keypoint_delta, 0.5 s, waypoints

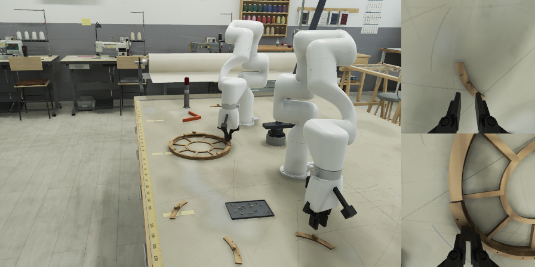R 152 593 1536, 2 100 0, -95 1 32, 7. L 360 569 807, 0 100 0, -90 0 -43, 25. Camera 645, 1 35 93, 100 -2 0

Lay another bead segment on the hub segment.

R497502499493500501506500497
